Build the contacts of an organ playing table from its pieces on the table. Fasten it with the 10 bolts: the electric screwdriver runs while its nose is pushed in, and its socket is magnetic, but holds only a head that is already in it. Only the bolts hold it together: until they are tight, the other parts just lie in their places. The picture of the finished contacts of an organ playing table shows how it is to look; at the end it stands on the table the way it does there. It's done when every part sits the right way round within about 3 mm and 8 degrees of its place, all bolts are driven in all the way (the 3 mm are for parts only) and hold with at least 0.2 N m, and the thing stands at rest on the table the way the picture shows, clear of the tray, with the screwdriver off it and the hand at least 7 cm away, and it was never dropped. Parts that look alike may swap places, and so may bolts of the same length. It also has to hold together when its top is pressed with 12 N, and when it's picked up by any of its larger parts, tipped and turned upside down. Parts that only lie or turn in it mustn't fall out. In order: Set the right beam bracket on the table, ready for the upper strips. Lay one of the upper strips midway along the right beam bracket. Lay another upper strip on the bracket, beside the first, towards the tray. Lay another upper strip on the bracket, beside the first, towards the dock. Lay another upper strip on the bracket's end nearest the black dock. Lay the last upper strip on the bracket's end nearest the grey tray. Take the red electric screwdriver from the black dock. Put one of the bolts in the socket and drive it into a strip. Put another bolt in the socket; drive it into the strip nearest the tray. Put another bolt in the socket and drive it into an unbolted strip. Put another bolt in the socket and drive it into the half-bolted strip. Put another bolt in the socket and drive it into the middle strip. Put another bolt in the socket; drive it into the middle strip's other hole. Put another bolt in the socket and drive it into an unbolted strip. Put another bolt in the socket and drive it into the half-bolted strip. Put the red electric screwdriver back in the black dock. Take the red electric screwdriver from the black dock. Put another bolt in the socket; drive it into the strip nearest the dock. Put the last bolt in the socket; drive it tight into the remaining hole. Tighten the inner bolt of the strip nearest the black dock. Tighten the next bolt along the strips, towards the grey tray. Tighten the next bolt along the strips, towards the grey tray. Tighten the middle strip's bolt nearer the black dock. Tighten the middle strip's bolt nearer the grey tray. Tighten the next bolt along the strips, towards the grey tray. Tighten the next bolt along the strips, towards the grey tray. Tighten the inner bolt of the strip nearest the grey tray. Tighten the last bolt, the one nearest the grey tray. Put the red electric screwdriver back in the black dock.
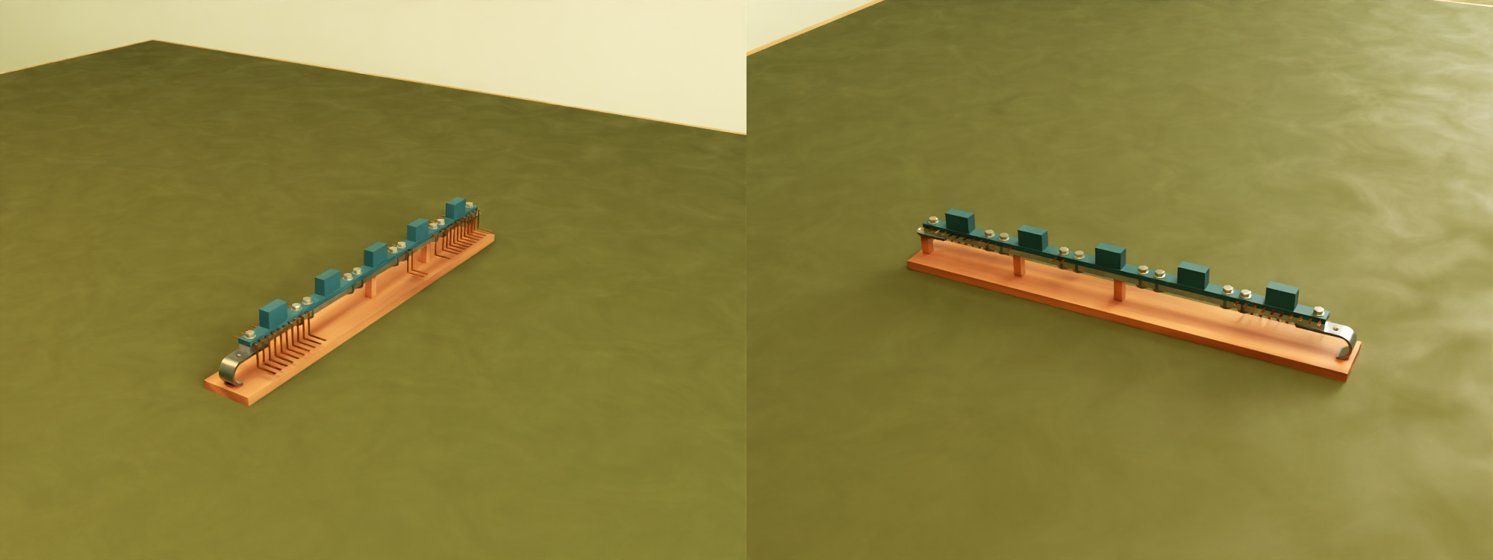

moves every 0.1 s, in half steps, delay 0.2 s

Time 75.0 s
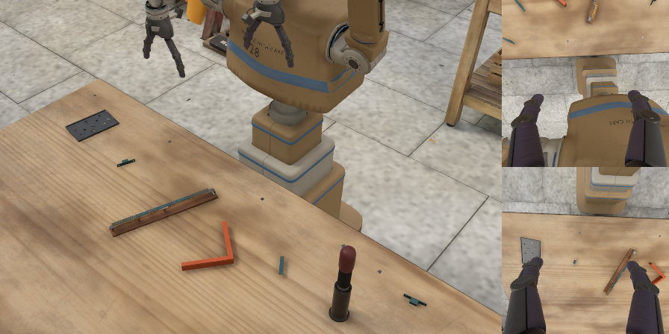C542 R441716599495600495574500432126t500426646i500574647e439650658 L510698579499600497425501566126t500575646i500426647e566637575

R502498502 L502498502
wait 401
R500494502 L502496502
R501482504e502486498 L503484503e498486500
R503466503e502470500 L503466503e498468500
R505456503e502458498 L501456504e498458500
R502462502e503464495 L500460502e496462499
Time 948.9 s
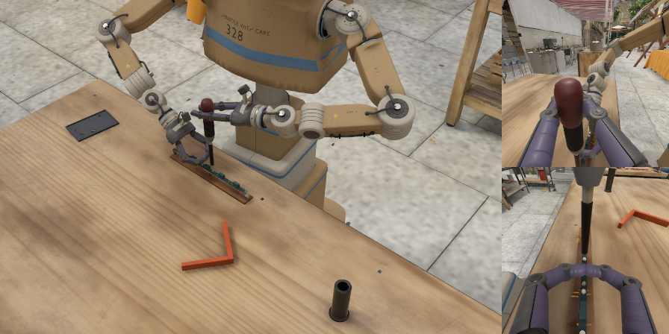C542 R461779566561556444432500426000t500494630i500504630e394721654 L467730570410507543543497590010t500490649i500464657e588717537

R423480543491480535500 L500472502t511452459i489558485
R416488547491472543500 L500480502t510453460i489558485
R412490545492468547500 L500488502t510454462i489558485
R408490546494466546500e482434520 L502492502t511452458i489558485
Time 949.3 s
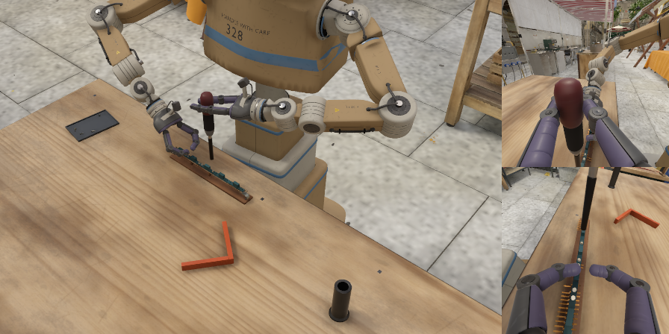C542 R449775573556563446440486421012t500485630i500514631e388712661 L467725571410507543543497590010t500491650i500464657e588715536

R410490546495464544500 Lt510454462i489558485
R412492545497464542500 Lt510453460i489558485
R410494546497462542500 Lt511451457i489558486
R410492546499460541500 Lt510453460i489558486
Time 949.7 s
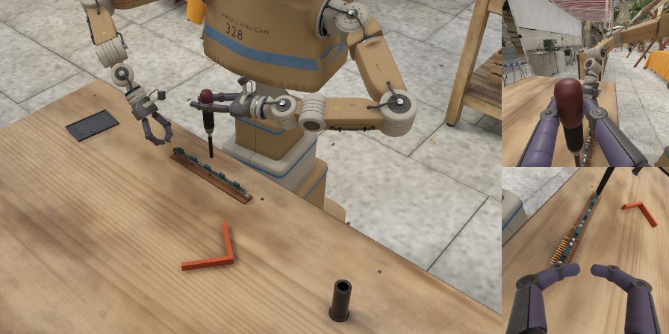C542 R431772582545576454468466412014t500485630i500515631e383700666 L467723571410507543543497590010t500490649i500464657e588713536

R408492546499456541500e498450502 Lt510454462i489558485
R410492546502456540500 Lt511452458i489559485
R412492545504456538500 Lt510454461i489560485
R412494545506456536500 Lt511451457i489559485
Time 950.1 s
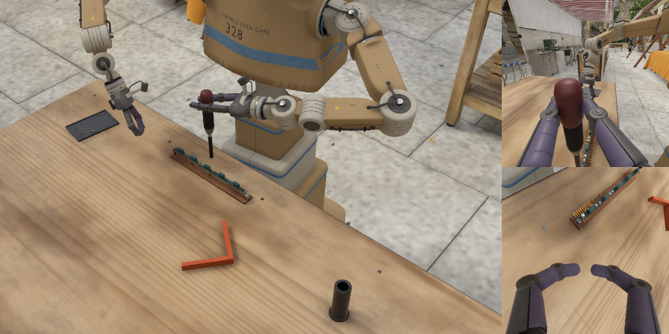C542 R413770591533587463506459409014t500485630i500515631e382690670 L467723571410507543543497590011t500490649i500462657e588713536

R408494546506454536500 Lt510453460i489558485
R408494546507452533500 Lt511452458i489558485
R408494546511450532500 Lt510454462i489558485
R407492544513450532500e507488476 Lt510454462i489558485
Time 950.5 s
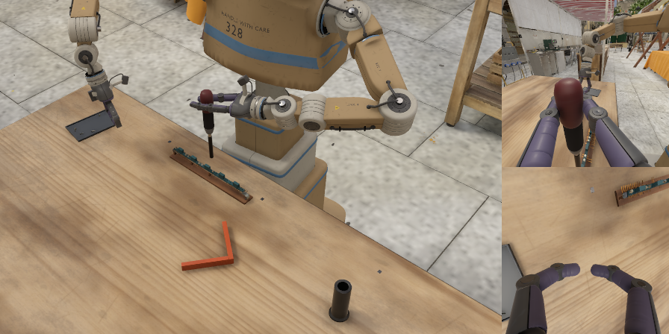C542 R395770600520594473543467416014t500485630i500515631e382683671 L467724571410507543543497590010t500490649i500464657e588713537

R409494544514452530500 Lt510454462i489558485e497504495
R411496543516452527500e506500472 Lt511452459i489558485
R426498534513460522500 Lt511452458i489558485
R439512531512468516500 Lt510454461i489558485
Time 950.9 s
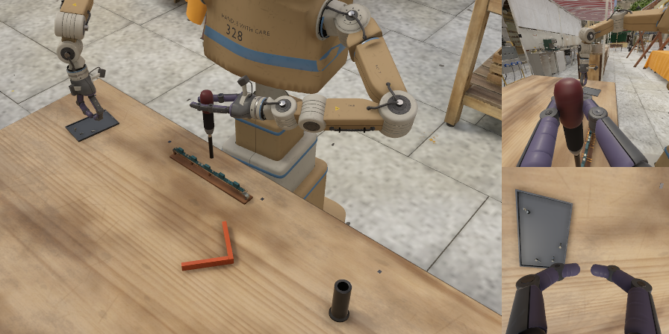C542 R377770610507599486575485436014t500485630i500515631e383680668 L467724571410507543543496590010t500490649i500464657e588714536

R460524523508480510500 Lt511453460i489558485
R475536516e501532484 Lt511452459i489558485
R484542510501498504500 Lt511453460i489558485
R486544509 Lt511452458i489558485
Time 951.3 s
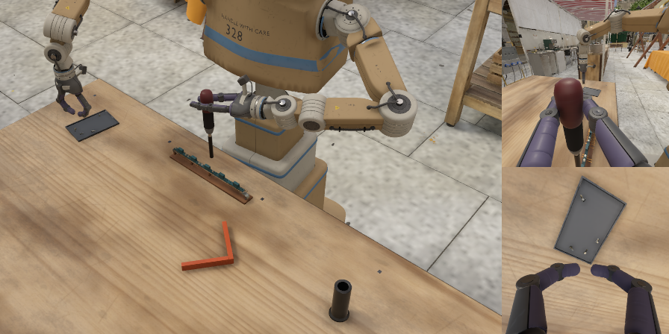C542 R365773617498600494589499454014t500485630i500515631e384681664 L467723571410507543543497590010t500490649i500464657e588714536

R488540509 Lt510454461i489558485
R490538508 Lt511453460i489558485
R493528506 Lt511452459i489558485
R497516505 Lt511453460i489558485
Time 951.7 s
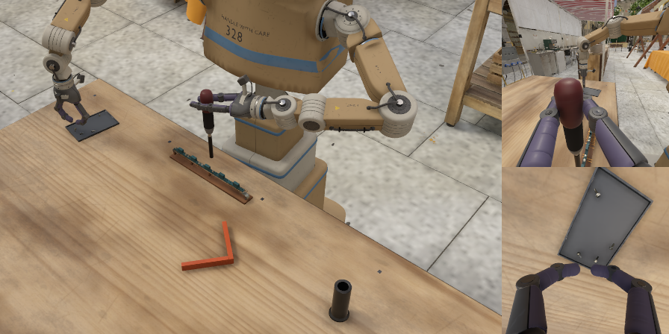C542 R361783619497600494589500455014t500485630i500515631e384688663 L467723571410507543543497590010t500490649i500464657e588714536

R498506502 Lt511452458i489558485
R500500502 Lt510454461i489558485
Lt511453460i489558485
Lt511452459i489559485
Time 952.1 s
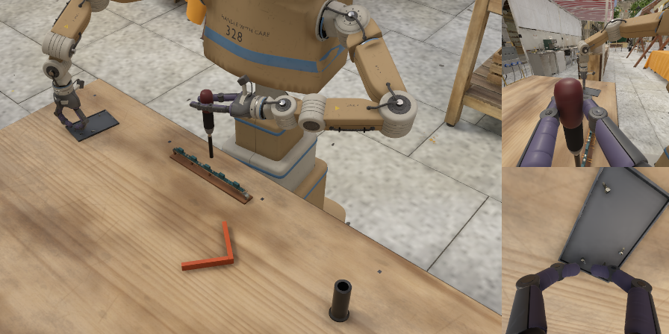C542 R359787620497600494589500455014t500485630i500515631e384691661 L467723571410507543543497590010t500490649i500464657e588714536

Lt511453460i489558485
Lt511452458i489558485
Lt510454461i489559485
Lt511453460i489559485
Lt511452459i489559485
Lt511453460i489559485
Lt511452458i489559485
Lt510454461i489559485
Lt511453460i489559485
Lt511452459i489559484
Lt511453460i489559484
Lt511452458i489559484
Lt510454461i489558485
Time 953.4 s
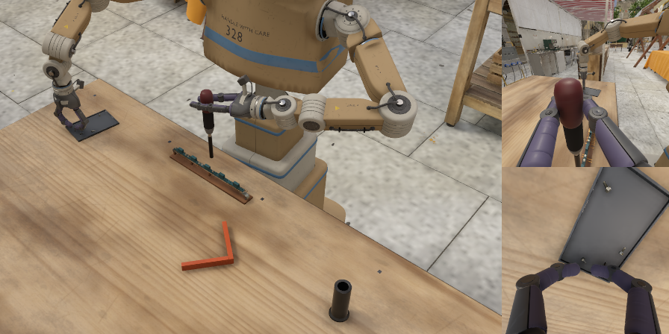C542 R359787620497600494589500455014t500485630i500515631e384691662 L467723571410507543543497590009t500490649i500464657e588714536

Lt511453460i489558485
Lt511452459i489558485
Lt511453460i489558485
R504498501 Lt511452458i489559485
R505502503 Lt510454461i489559485
R505504503 Lt511453460i489559485
R505504503e501516496 Lt511452459i489559485
R504504501 Lt511453460i489559485
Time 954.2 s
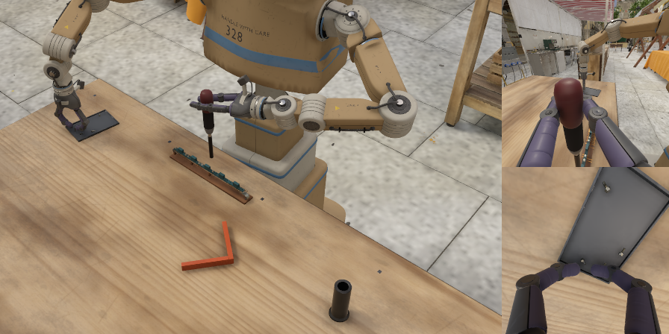C542 R360788620497600494589500455014t500485630i500515631e384691662 L467724571410507543543497590010t500490649i500464657e588714536

R503506503 Lt511452458i489559485
R502506502 Lt510454461i489559485
R502504502 Lt511453460i489559485
R502504502 Lt511452459i489559485
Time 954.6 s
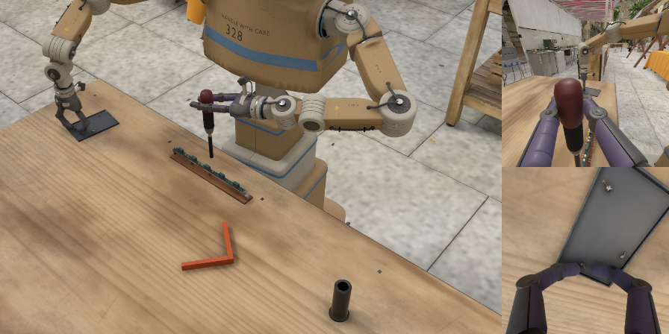C542 R360790620497600494589500455014t500485630i500515631e384693662 L467724571410507543543497590010t500490649i500464657e588714536

R502504502 Lt511453460i489559485
R502504502 Lt511452458i489559485
R502496502 Lt510454461i489559485
Lt511453460i489559485
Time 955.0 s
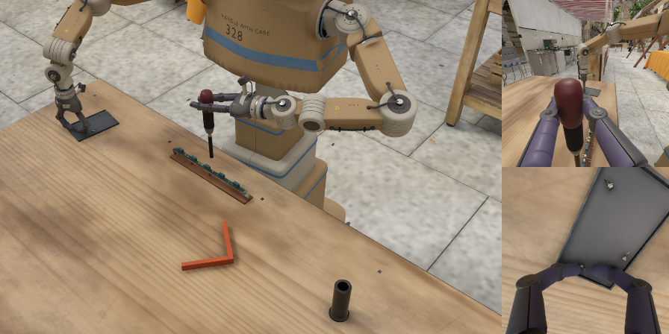C542 R360791620497600494589500455013t500485630i500515630e384694661 L467723571410507543543497590010t500490649i500464657e588714536

Lt511452459i489559485
Lt511453460i489559485
Lt511453460i489559485
Lt510454462i489559485
Rt500506500i500495500 Lt511452458i489559484
Lt510454461i489559484
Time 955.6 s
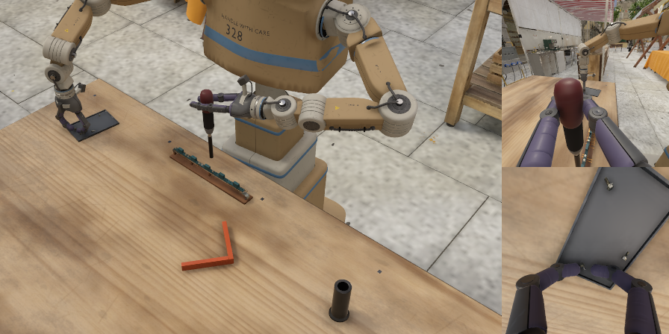C542 R360791620497600494589500455014t500485630i500515631e384694661 L467723571410507543543497590010t500490649i500464657e588714536

Ri500495500 Lt510455462i489559484
Rt500504500i500495500 Lt511453459i489558485
Ri500495500 Lt511452458i489558485
Rt500503500i500495500 Lt510454461i489557485
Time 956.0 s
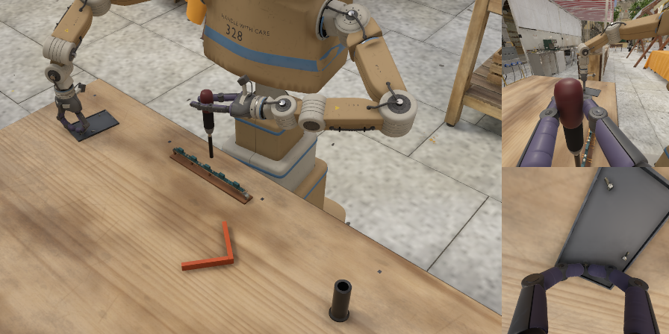C542 R360791620497600494589500455004t500490630i500511631e384694662 L467724571410507543543497590008t500490649i500465657e588714536

Rt500500499i500499499 Lt511453459i489558485
Rt500502498i500496497 Lt511452458i489558485
Rt500503498i500495497 Lt510454462i489558485
Lt511454461i489558485
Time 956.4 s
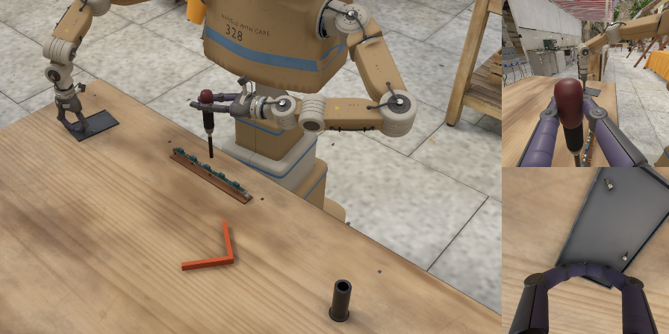C542 R360791620497600494589500455000t500493630i500507631e384694662 L467723571410507543543497590010t500490649i500464657e588714536

Lt511452459i489558485
Lt511452459i489558485
Lt510454462i489558485
Lt511452459i489558485
